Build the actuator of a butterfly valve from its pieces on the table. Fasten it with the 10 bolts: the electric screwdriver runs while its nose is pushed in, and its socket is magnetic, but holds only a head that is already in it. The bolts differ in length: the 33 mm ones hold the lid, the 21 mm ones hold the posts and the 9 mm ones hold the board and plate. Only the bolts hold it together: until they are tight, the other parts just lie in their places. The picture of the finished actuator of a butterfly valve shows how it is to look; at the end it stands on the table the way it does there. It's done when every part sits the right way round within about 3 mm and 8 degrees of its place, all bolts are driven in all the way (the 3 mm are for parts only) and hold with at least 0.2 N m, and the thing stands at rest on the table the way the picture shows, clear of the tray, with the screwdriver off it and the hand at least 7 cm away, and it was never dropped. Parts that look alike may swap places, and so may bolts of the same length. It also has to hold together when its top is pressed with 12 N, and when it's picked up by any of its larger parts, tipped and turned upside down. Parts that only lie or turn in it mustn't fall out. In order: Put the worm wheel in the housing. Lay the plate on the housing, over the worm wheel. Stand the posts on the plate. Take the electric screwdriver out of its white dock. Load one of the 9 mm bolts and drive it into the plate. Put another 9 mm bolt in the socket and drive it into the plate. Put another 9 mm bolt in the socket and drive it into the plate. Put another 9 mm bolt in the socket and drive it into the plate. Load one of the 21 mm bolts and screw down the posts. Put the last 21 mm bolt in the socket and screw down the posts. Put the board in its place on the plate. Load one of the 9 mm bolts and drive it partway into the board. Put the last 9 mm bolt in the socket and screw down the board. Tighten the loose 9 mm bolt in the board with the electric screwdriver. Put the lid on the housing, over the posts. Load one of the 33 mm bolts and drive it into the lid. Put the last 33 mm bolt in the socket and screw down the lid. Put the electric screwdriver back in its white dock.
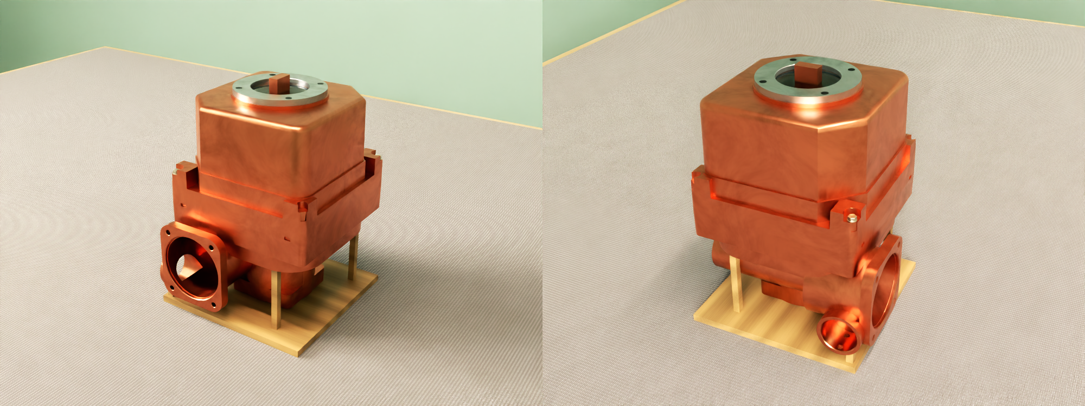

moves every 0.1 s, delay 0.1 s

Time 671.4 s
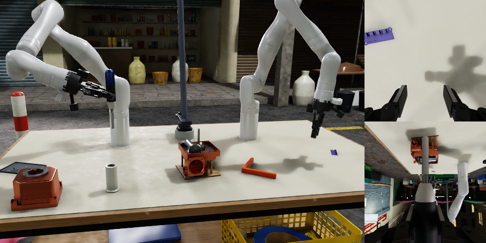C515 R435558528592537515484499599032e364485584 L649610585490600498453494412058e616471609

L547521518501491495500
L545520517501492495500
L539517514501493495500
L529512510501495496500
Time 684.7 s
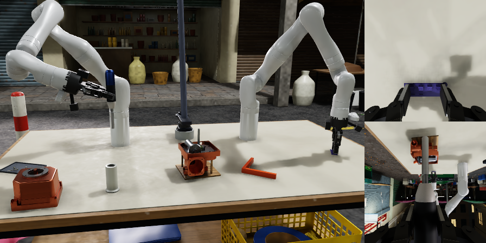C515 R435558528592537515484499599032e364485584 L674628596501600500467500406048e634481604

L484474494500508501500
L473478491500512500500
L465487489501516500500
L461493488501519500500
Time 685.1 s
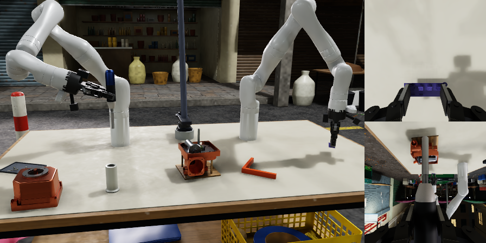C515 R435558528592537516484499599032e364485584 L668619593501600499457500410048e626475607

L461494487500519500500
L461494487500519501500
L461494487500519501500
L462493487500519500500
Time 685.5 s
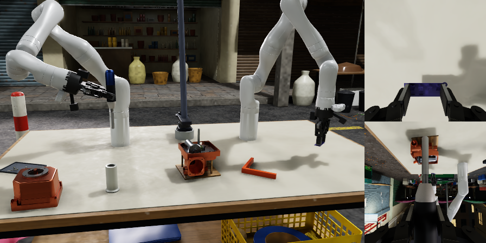C515 R435558528592537516484499599032e364485584 L649616588501600500431500427048e613470609

L461494486500519500500
L460494486500519500500
L460495487501518501500
L460494486500518501500
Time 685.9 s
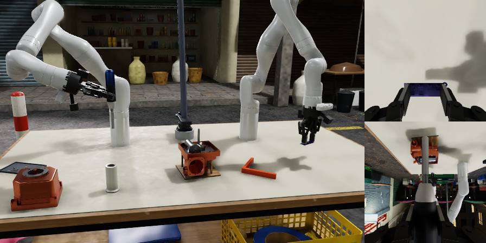C515 R435558528592537516484499599032e364485584 L635614583501600500415500447048e607467611

L460494486500519501500
L460493486500519500500
L460493487500519500500
R500499500500500499500 L460492486500519500500
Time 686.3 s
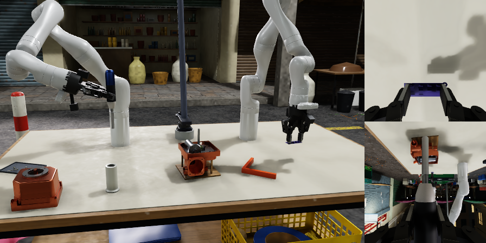C515 R435558528592537516484499599032e364485584 L616611576500600500403500475048e597465613

L460493487500519501500
L460493486500519501500e483498501
L461493487500519500500
L461494486500519500500
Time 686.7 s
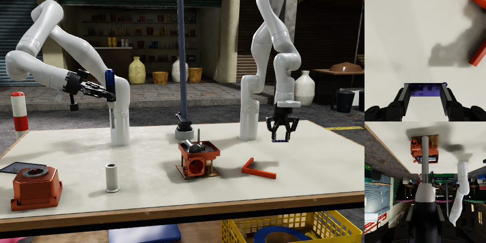C515 R435558528592536516484500599032e364485584 L601608572500600500400500500048e591464614

L461494486500519501500
L461495486500519501500
L461494485500518500500
L461494486500518500500
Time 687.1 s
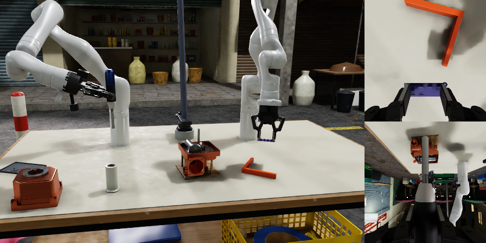C515 R435558528592536516484500599032e364485584 L582605565500600500405500531048e585464612

L461493487500519500500
L461494487500519501500
L461494487500519500500
L462494487500519500500
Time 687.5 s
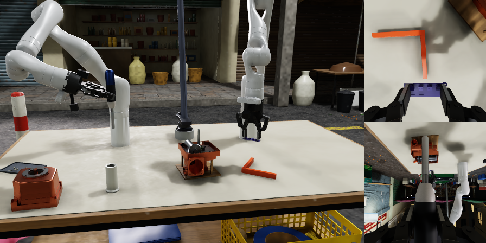C515 R435558528592536516484500599032e364485584 L568603560500600500415500553048e581465610

L462494487500519500500
L463494486500519501500
L462494486500519501500
L461494487500519500500
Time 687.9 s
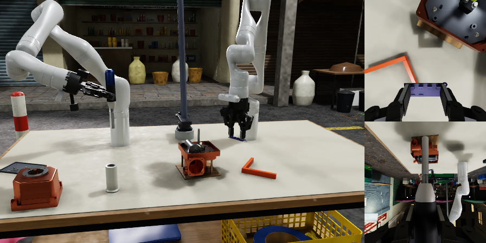C515 R435558528592536516484500599032e364485584 L552600555500600500434500575048e577468606

L460494487500518500500
L460494487500518500500
L462495486500518500500
L469506489500515500500
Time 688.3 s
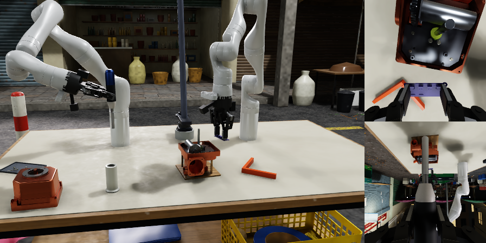C515 R435558528592536516484500599032e364485584 L533597548500600500460500592048e570473598

L478519493500511500500
L489523497
L496517498499502501500
L500510499499500501500
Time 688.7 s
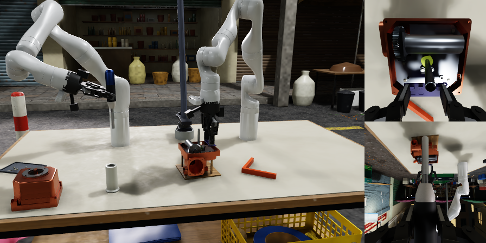C515 R435558528592536516484500599032e364485584 L525603546500600501472499596048e565477592

hold
hold
hold
hold
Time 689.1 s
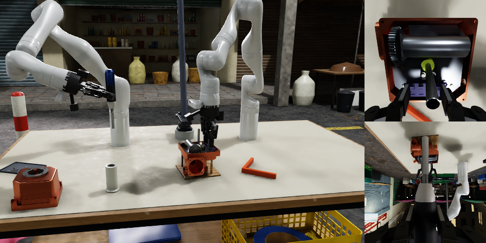C515 R435558528592536516484500599032e364485584 L525605546499600500472500596048e565478591

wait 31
L501501500
L501502501
L501503501499501500500
hold
hold
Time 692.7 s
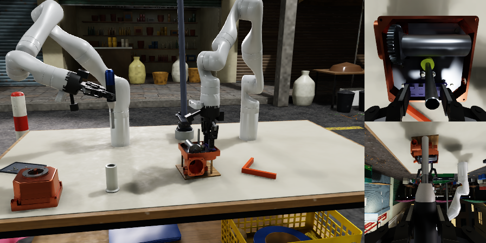C515 R435558528592536516484500599032e364485584 L525607546499600499473501596048e565477591

hold
hold
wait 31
L500501501500499501500
L500502501
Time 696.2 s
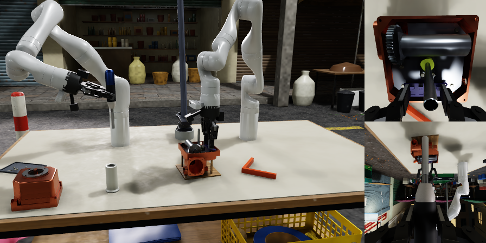C515 R435558528592536516484500599032e364485584 L525606546499600499473501596048e565477591

L500504500
L500505500
hold
L500500500
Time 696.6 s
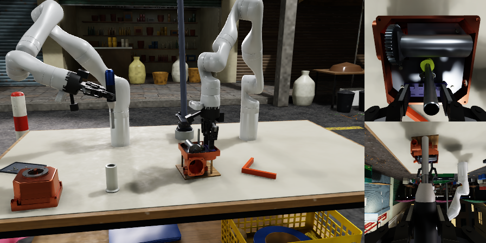C515 R435558528592536516484500599032e364485584 L525607546498600499472500596048e566478591

hold
L500500500
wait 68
L500500500500500500515
L500500500500500500510
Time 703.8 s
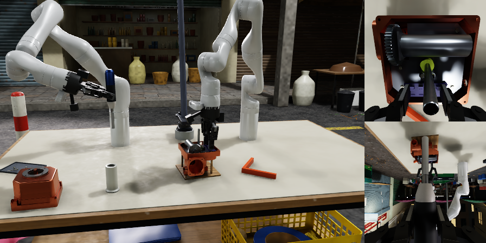C515 R435558528592536516484500599032e364485584 L525607546498600499472500596048e566478591

hold
hold
hold
hold
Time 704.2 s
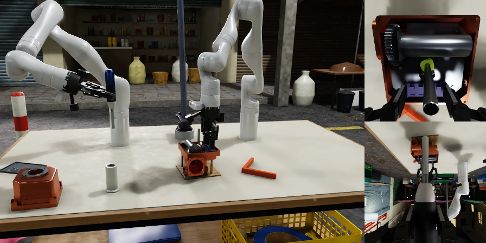C515 R435558528592536516484500599032e364485584 L525607546498600499472500596058e566478591

R501500500 L500498500
R505501500500500502500 L501492500
R513503500499500505500 L501484500
R525506499498500510500 L501474500
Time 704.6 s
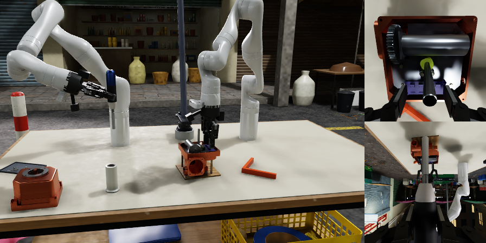C515 R437559528591539515483499599032e366483584 L525604546498600499472501596058e567476593

R535510498498500514500 L501467501
R545511498497499518500 L500462500
R549512497496500520500 L499461501501499501500
R551513497496500521500 L496456498501496502500
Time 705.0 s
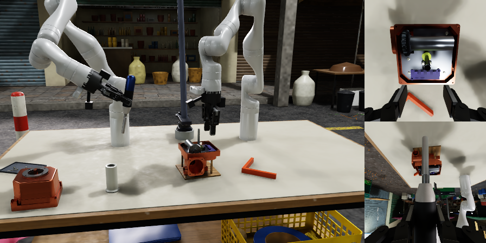C515 R452563527581557515483499598032e378476584 L525591546498600499472501596058e569472598

R548514497496500521500 L495451496500493502503
R544512497496500518500e541487502 L494448496501491503503
R538509497497500516500 L494446495501490504497
R526505497498500511500 L493445494501489505500
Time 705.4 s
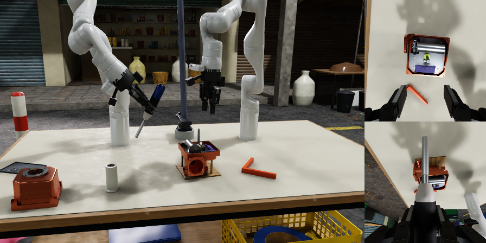C515 R473569526560579512482498598032e402468584 L523567545493600498460499592061e573468606

R516502498498500507500 L491446494501488505492
R506501498 L489449493501485506500
L487455492502481508500
L485464490504478510500
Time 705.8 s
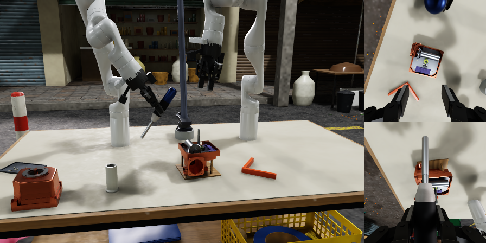C515 R478570525554583511482498598032e406467584 L520547543485599497445494583053e574466609

L485473489505475511500
R500499500 L484481488506474512500
L482486489506474512503
L482493489507474512503
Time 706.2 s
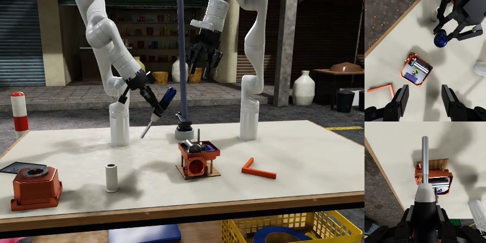C515 R477570525555583511483498598032e406467584 L513536538471596496421478557053e574467608

L483498490508475512497
L483502489508476513500
L482504488508476513500
L483507489509477513500
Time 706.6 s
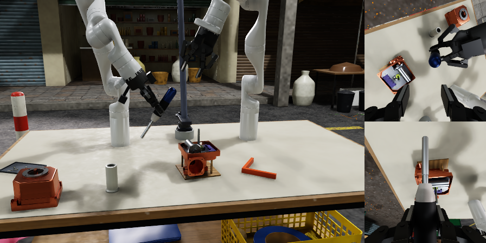C515 R478570525555583511483498598032e406467584 L505535534456590494412459522051e575467608

L484510491510479512500
L485514492509482510500
L486517494507487508500
L488517495503493504500
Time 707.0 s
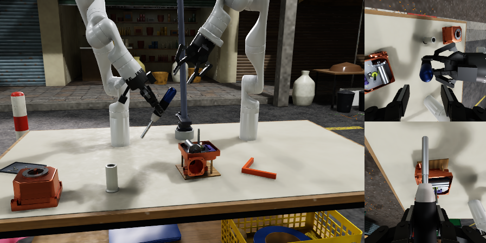C515 R478570525555583511483498598032e406467584 L497541530444582491418443488051e576467606

L491514497
hold
L499503500
L500500499500500501500
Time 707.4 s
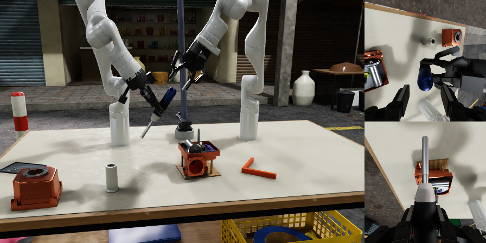C515 R478570525555583511483498598032e406467584 L495545529444582491419443486051e575468605

hold
hold
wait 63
L499501501
L496505501500500499500
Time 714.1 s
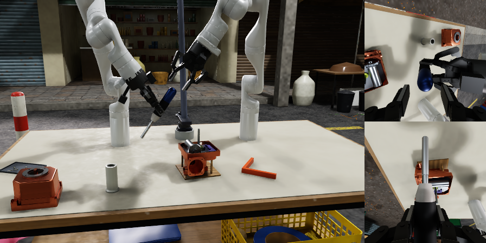C515 R478570525555583511483498598032e406467584 L495545529443582491420442486051e575468605

L492510501500500498500
L489516500500500498500
L487520499
L486523498
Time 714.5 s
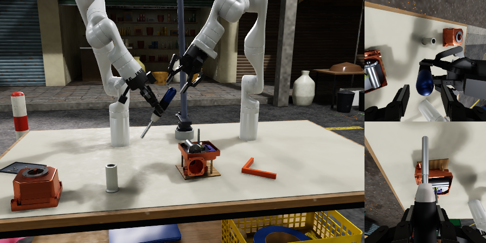C515 R478570525555583511483498598032e406467584 L492548529444583491418444486051e573469604

L486522499
L488517500
L492510499
hold
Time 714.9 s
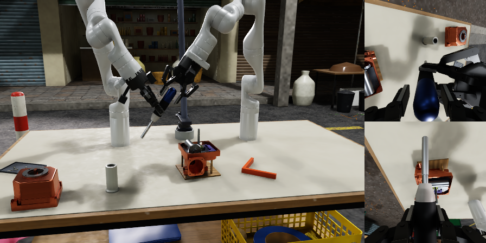C515 R478570525555583511483498598032e406467584 L486557529445583491418444486051e570471600

L499502500
hold
L500500500500500500460
L500500500500500500460
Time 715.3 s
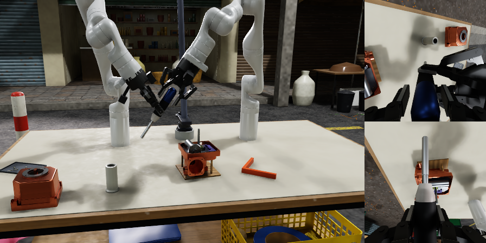C515 R478570525555583511483498598032e406467584 L485558528445583491418444486051e569472599

L500500500500500500460
R500500500 L500500500500500500490
L500500500500500500490
L500500500500500500490
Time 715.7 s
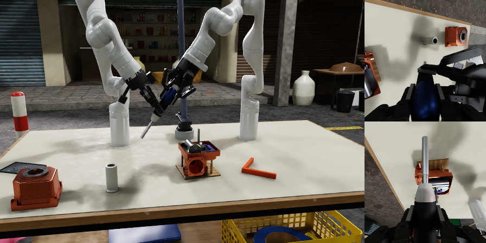C515 R478570525555583511483498598032e406467584 L485559528445583491418444486032e569472599

hold
hold
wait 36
R500500500500500500518
hold
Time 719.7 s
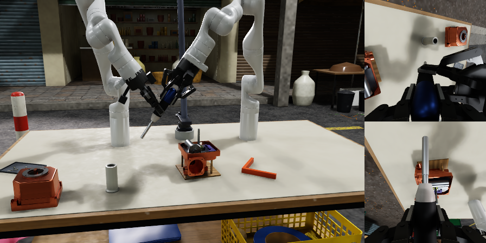C515 R478570525555583511483498598032e406467583 L485559528445583491418444486032e569472599

hold
hold
R499498500
R495493499
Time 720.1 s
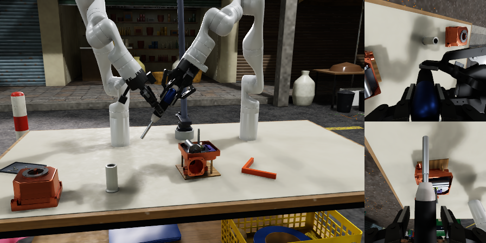C515 R478570525555583511483498598050e406467584 L485559528445583491418444486032e569472599

R490486498
R483479498
R475479499501502501494
R463492501503505504500
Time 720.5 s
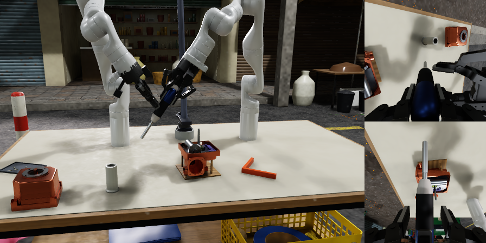C515 R472563525555583511483499599050e406466587 L485559528445583491418444486032e569472599

R455509504505508506487
R451520505506510507500e492499506
R451525505506511508480
R451527506506511508500
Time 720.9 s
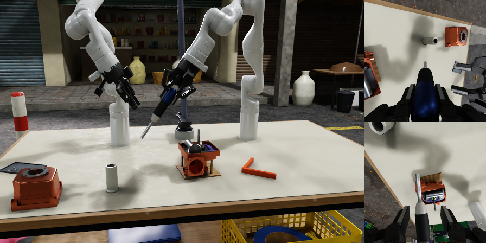C515 R450569527547587510498490599040e403464592 L485559528445583491418444486032e569472599

R451527507505511508483
R450526508505511508500 L500499500500500500500
R450525507504512508493
R450525505504512508500
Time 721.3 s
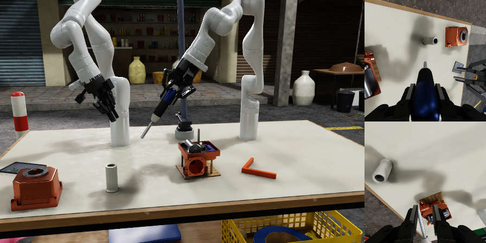C515 R432578530540591509514484598018e402464593 L485559528445583491418444486032e569472599

R451524505504512508495e491503497
R451525504503512509500
R451526505503512509497
R450525507503512508500
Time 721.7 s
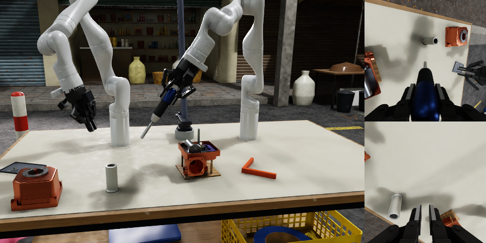C515 R408590533530595508535481592010e397466591 L485559528445583491418444486032e569472599

R448523507502512508500
R449524506502512508500
R450526506502512508500e485508491
R449526506502513508500
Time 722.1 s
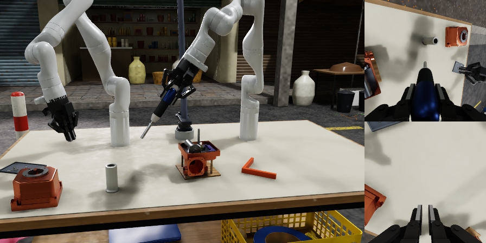C515 R389599536522597507551482584010e394468588 L485559528445583491418444486032e569472599

R449526507501513508500
R450525506501513508500
R451525506500513508500
R452525506500513508500
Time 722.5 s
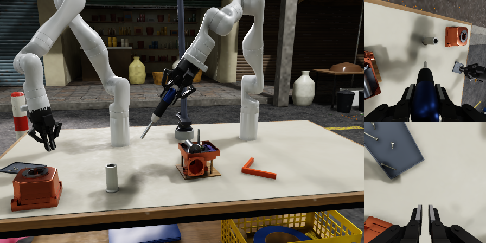C515 R365611539512599505570488571010e385473583 L485559528445583491418444486032e569472599

R452526507500512508500e482513489
R454525505499512507500
R460521504499510506500
R471514503499507505500
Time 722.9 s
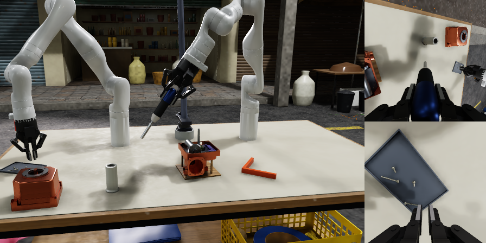C515 R346622542504600503581495558010e377480578 L485559528445583491418444486032e569472599

R484509501500504503500
R493504500500502502500
hold
hold
